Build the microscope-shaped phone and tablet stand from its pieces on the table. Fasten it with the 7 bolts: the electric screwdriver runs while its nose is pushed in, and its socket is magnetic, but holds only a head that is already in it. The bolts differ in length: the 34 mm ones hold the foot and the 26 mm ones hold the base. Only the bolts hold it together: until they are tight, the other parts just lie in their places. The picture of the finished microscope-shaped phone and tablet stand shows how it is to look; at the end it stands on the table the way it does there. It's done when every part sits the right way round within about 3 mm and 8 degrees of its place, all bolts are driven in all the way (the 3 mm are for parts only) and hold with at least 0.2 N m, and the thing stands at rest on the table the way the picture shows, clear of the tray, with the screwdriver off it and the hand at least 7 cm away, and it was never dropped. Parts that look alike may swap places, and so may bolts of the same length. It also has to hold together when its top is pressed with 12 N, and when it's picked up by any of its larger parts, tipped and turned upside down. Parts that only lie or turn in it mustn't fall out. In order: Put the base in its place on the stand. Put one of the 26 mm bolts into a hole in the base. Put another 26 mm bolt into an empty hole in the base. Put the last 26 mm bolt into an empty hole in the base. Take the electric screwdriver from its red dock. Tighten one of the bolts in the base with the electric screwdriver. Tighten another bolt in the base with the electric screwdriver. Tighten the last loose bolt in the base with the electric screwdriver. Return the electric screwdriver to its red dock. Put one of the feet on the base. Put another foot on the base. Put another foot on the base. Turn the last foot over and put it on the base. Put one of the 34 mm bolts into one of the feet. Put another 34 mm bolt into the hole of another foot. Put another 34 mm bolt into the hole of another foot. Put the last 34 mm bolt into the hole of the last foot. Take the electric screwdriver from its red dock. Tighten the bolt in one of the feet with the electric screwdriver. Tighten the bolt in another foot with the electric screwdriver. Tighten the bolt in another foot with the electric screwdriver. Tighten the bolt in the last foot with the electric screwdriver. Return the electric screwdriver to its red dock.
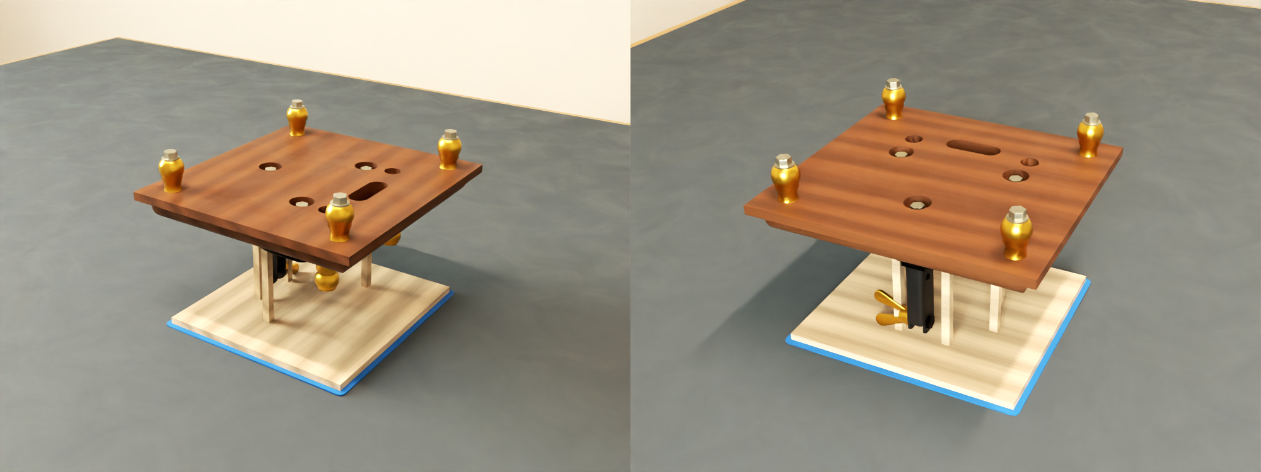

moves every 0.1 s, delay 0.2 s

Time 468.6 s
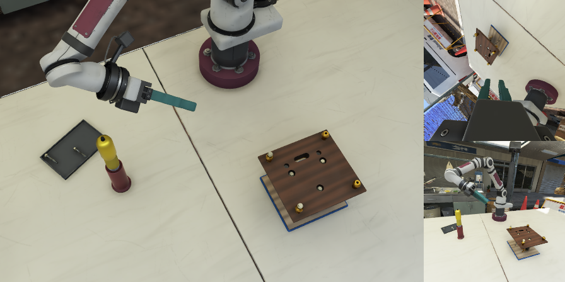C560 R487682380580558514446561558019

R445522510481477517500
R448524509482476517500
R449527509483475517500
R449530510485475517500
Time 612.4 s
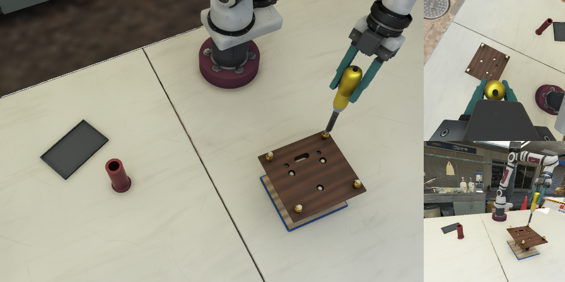C560 R564676383475594476431500572035

R500503500
R500504500
R500504500
R500505500
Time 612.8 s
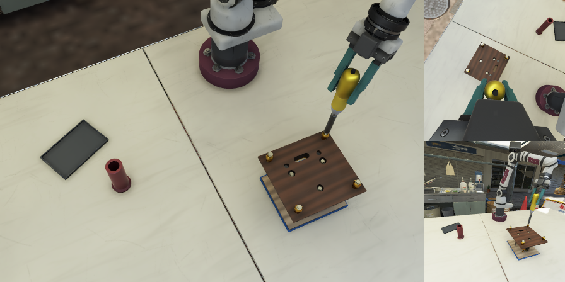C560 R563678383474594476431499572035

hold
hold
R500504500
R500504500
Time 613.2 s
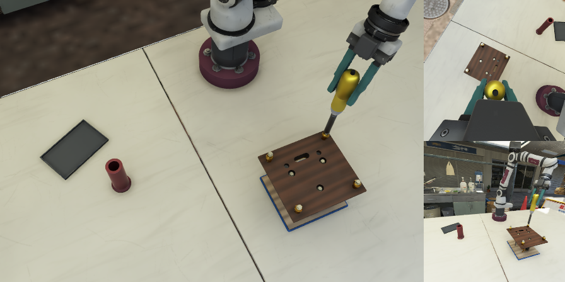C560 R563678383474594476431499572035

hold
R500502500
R500503500
R500504500
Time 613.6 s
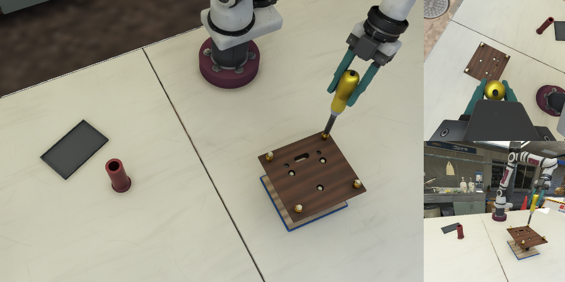C560 R563679383474594476431499572035

hold
hold
R500503500
R500504500
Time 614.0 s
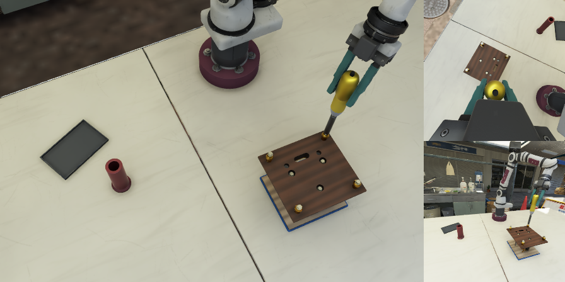C560 R563680383474594476431499572035

hold
hold
R500504500
hold
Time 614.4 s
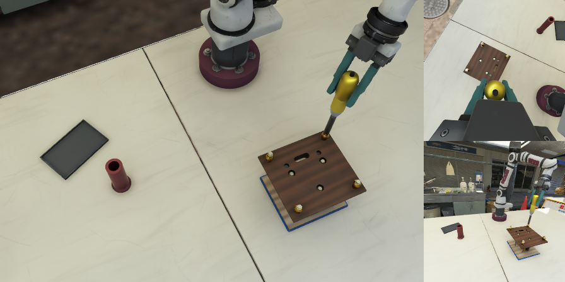C560 R563680383474594476431499572035

hold
hold
hold
R499504499
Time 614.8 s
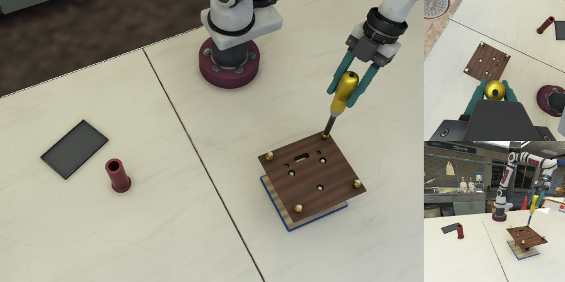C560 R563680383474594476431499572035

hold
hold
R500503500
R500504500
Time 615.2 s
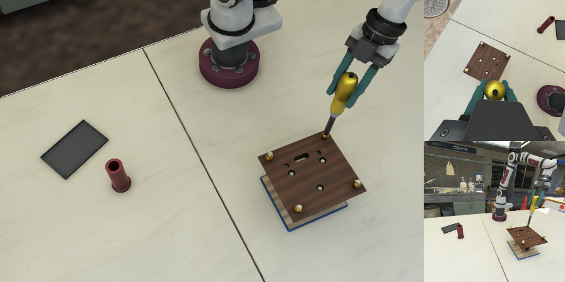C560 R563680383475594476431499572035

hold
hold
hold
hold
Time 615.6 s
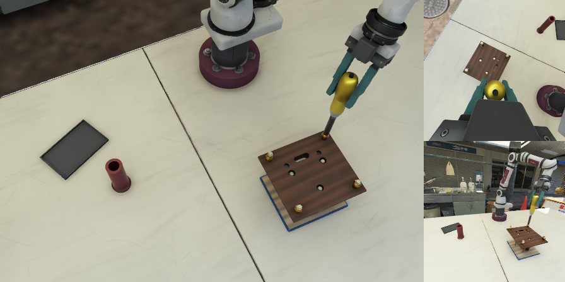C560 R563681383474594476431499572035

R500504500
hold
hold
hold
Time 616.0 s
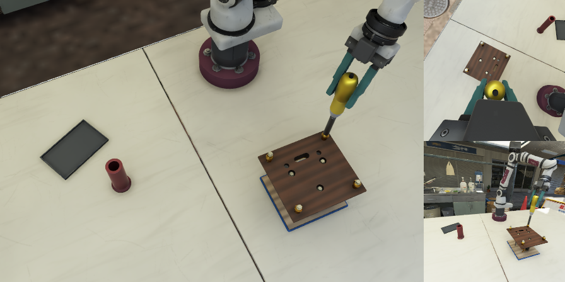C560 R563681383474594476431499572035

R500504500
hold
hold
hold
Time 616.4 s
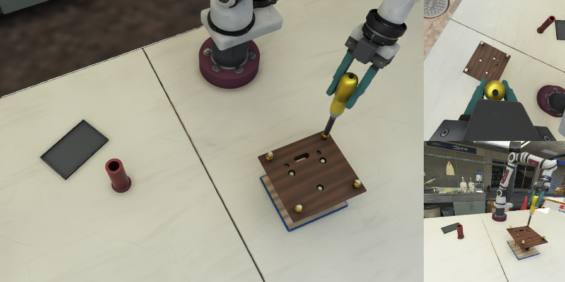C560 R563681383474594476431499572035

R499504500
hold
R500504500
R500505499
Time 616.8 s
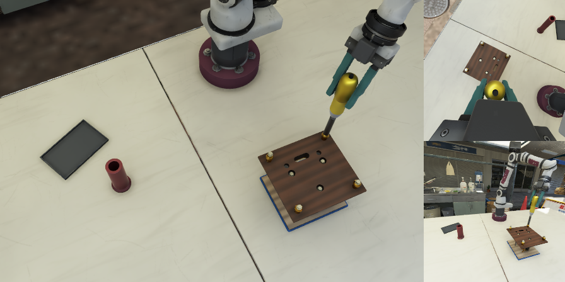C560 R563681383475594476431500572035

hold
hold
R499504500
hold
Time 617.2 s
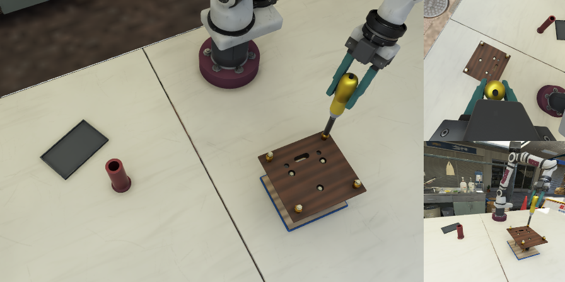C560 R563681383474594476431499572035

hold
hold
R500505500
hold
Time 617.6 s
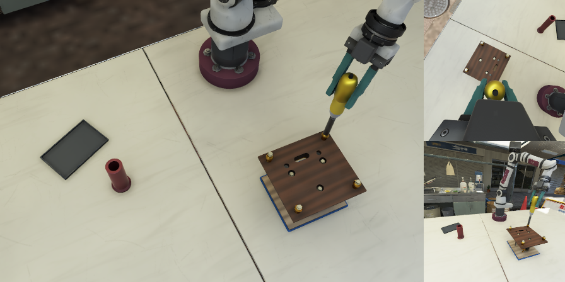C560 R563681383475594476431500572035

hold
R500504499
hold
hold
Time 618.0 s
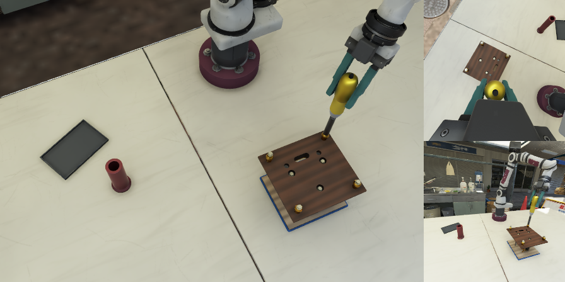C560 R563681383474594476431499572035

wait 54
R499500500
R500494500
R496485497
R490476493
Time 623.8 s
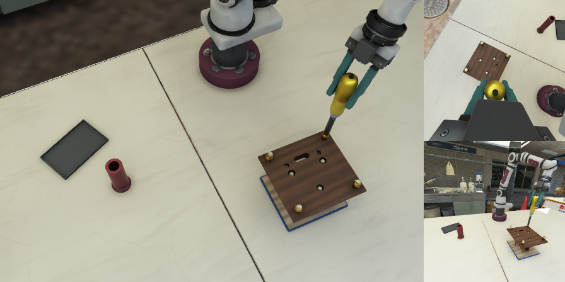C560 R563681383474594476431499572035

R477472487499501501500
R464477480499503501500
R455484478500504501500
R451489480500505501500
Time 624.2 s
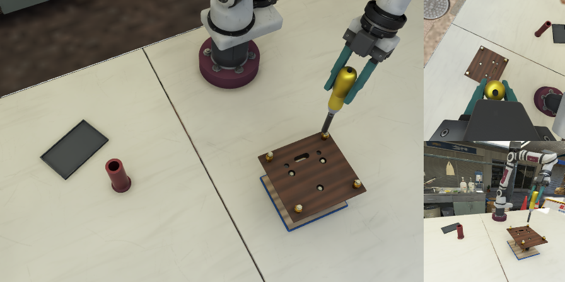C560 R559673381475594476431500572035

R453495484499507501500
R457501487499509501500
R467507491500509501500
R478511494500507501500
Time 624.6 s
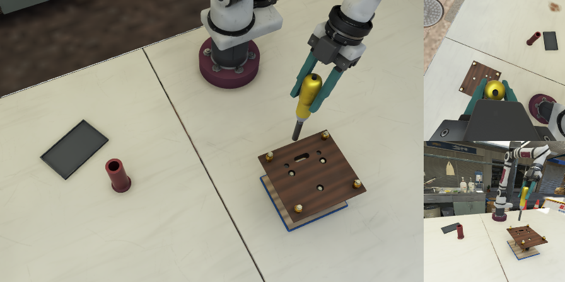C560 R540669372473594478436500577035

R488513497
R495513499
R499509499
hold
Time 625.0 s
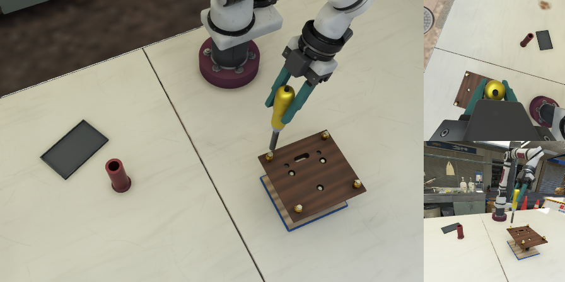C560 R530673370471594481444499583035

hold
hold
hold
hold
hold
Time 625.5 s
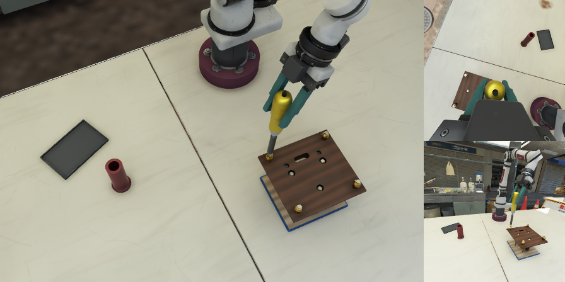C560 R529675369470594481444499583035

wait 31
R500500501
R501502501
R502503501
R502503500
R501503500
R500503500
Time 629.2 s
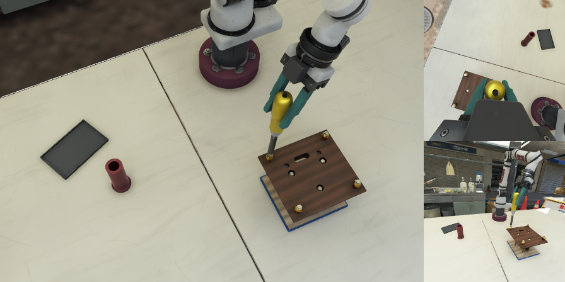C560 R530676370470594481444499583035

R500503501
R500503500
R500504500
R500505500
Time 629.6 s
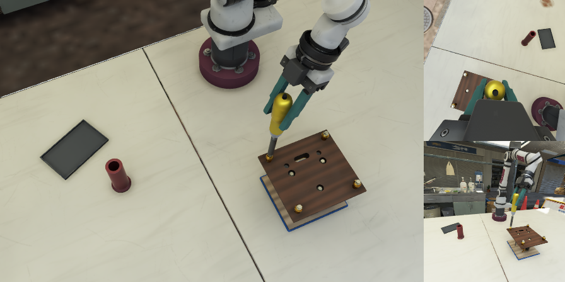C560 R530678370470594481444499583035

hold
hold
R500503500
hold
R500503500
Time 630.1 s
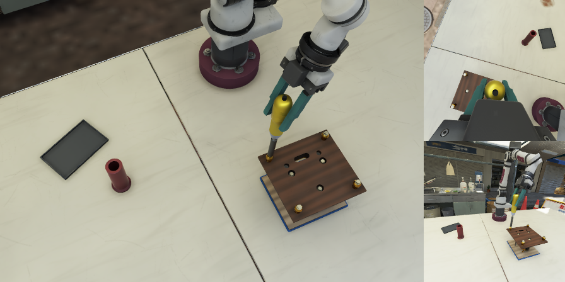C560 R530679370470594481444499583035

hold
R500503500
hold
R500504500
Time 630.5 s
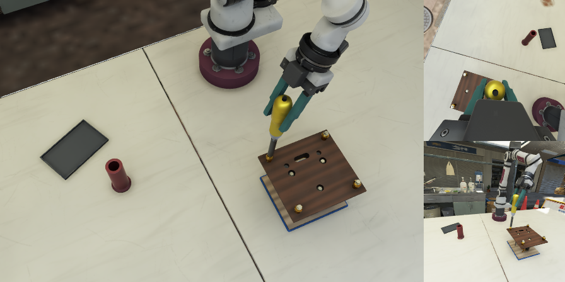C560 R530679369470594481444499583035

hold
hold
hold
R500503500
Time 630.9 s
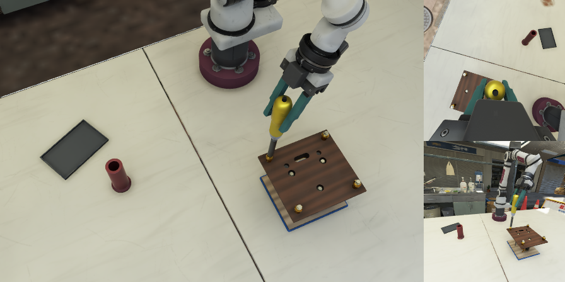C560 R530680369470594481444499583035

R500504500
hold
hold
hold
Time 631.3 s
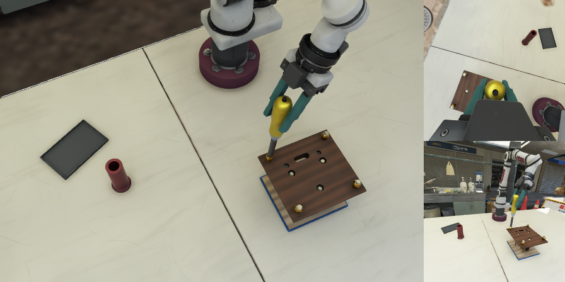C560 R530680369470594481444499583035

hold
R499504500
hold
hold
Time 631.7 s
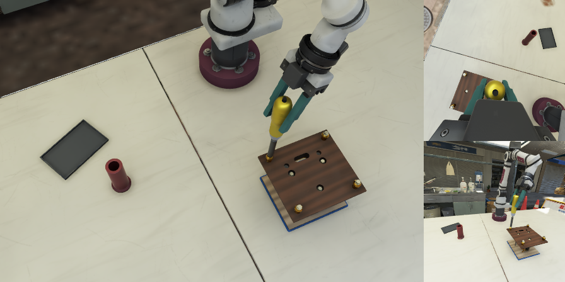C560 R530680369470594481444499583035

R500503501
R500504501
hold
hold
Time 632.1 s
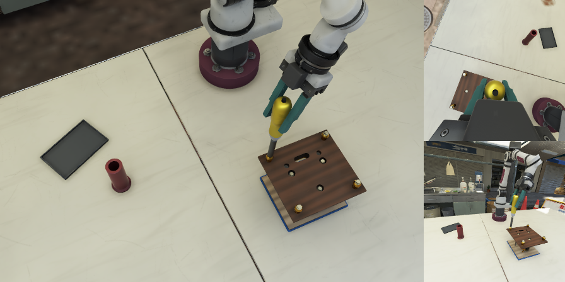C560 R530680370470594481444499583035

hold
R500504500
hold
hold
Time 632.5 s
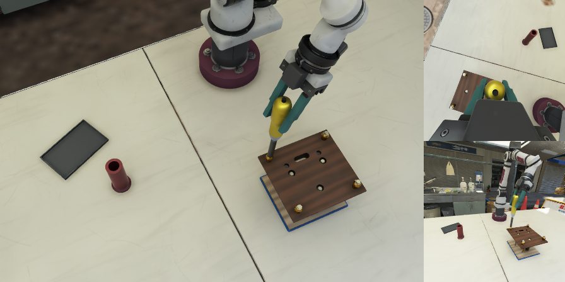C560 R530681370470593480444500583035

hold
hold
R500504500
hold
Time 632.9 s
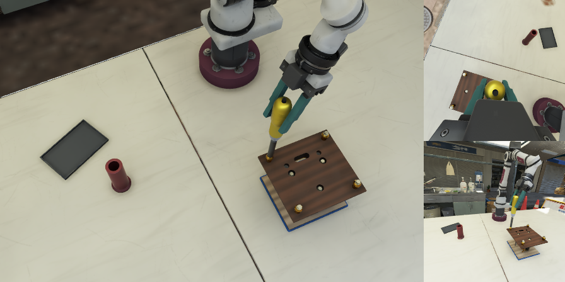C560 R530681370470593481444499583035

hold
hold
R499504500
hold
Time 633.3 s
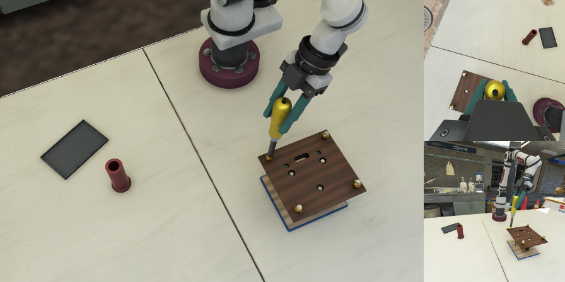C560 R530681370470593481444499583035

hold
hold
R500504500
hold
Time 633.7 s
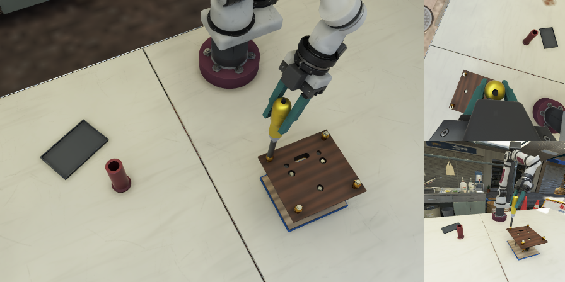C560 R530681369471594480443500582035

hold
hold
R500503500
hold
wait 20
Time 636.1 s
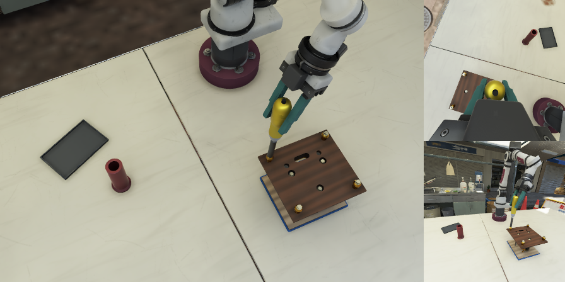C560 R530681370470593481444499583035

hold
hold
hold
hold
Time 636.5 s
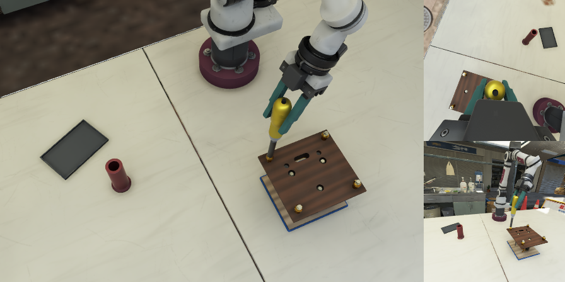C560 R530681370470593481444499583035

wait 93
R500500500
R500494500
R496485499500501499500
R491476497
R480472492500503500500
